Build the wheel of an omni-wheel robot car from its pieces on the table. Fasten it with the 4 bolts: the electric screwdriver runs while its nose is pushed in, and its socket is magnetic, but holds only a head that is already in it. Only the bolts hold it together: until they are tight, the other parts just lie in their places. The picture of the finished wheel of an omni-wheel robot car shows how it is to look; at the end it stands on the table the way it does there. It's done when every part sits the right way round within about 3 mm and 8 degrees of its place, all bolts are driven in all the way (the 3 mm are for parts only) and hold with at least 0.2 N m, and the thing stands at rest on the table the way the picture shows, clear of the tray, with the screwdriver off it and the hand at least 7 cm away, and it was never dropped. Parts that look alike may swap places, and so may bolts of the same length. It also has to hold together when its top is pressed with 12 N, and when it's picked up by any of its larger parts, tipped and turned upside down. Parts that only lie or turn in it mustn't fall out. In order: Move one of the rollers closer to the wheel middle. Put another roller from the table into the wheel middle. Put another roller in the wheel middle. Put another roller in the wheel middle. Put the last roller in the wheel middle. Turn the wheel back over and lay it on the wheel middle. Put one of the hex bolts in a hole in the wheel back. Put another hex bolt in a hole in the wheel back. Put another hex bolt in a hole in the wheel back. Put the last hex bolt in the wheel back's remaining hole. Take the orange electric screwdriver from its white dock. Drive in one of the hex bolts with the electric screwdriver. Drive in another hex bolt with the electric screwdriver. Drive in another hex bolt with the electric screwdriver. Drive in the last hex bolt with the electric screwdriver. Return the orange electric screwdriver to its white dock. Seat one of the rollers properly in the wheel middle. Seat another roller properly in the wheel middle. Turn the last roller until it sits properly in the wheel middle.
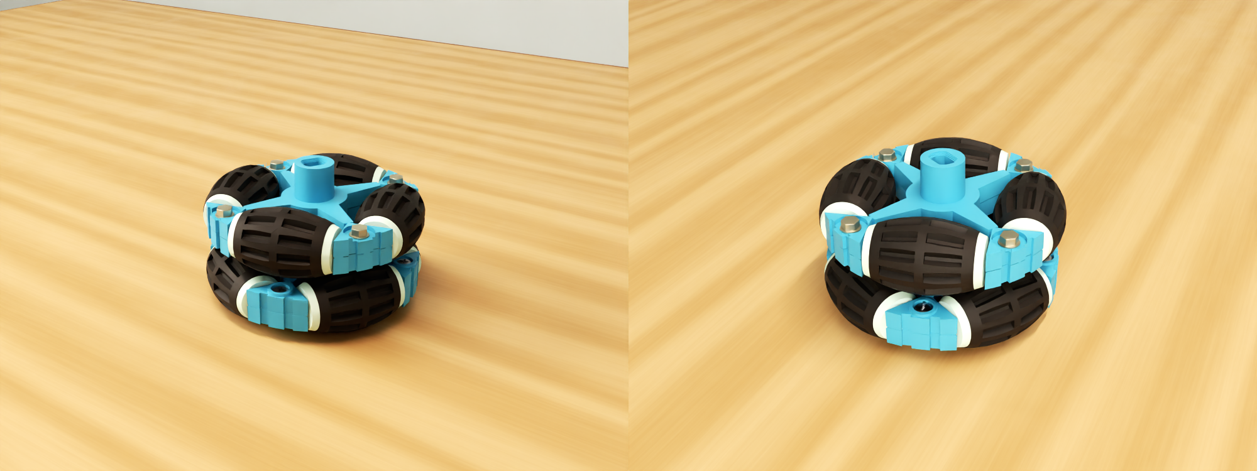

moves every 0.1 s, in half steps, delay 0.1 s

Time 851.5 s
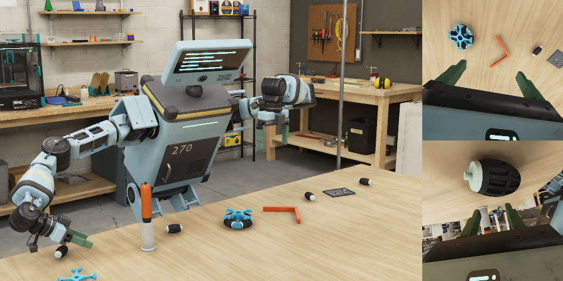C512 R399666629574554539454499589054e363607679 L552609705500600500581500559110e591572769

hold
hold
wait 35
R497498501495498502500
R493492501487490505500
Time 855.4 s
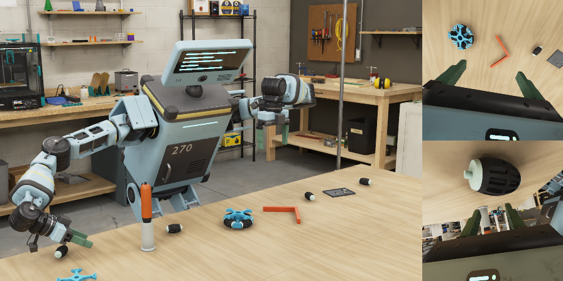C512 R399666629574554539454499589054e363607679 L552609705500600500581500559110e591572769

R488486501479480508500
R486482502471474511500
R481482505466466513500
R475480502462458516500
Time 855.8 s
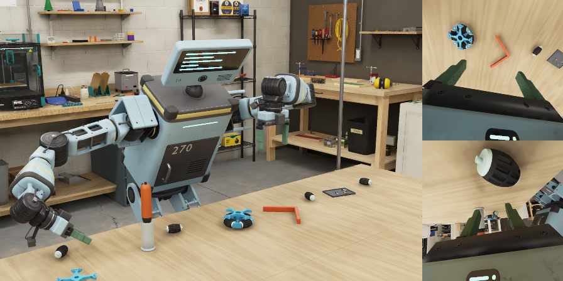C512 R397664629565565539442509581054e361602681 L552609705500600500581500559110e591572769

R471482502462452516500
R470486504464448517500
R468488503466446518500
R468490503470444519500
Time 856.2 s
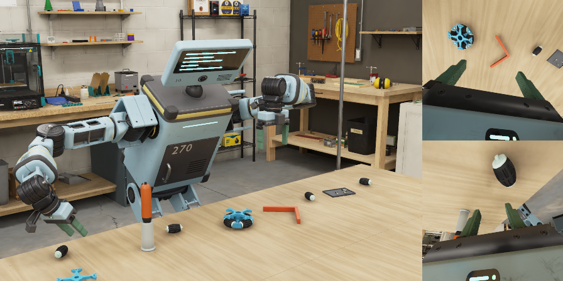C512 R391660630542582538416520550054e357595684 L552609705500600500581500559110e591572769

R466492503473442521500
R466494503478442521500
R466498503482440521500
R464500502488438523500
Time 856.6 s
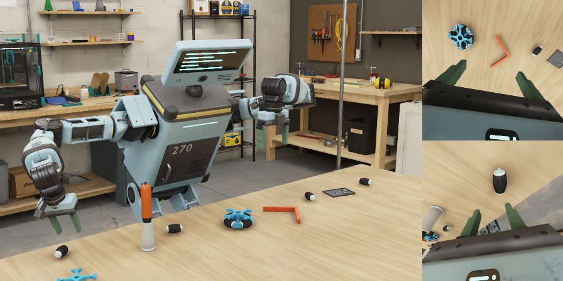C512 R383658631513594531401512505054e355591687 L552609705500600500581500559110e591572769

R464500502491438525500
R466500503494440524500e495498507
R466502503498440525500
R464504502501440527500
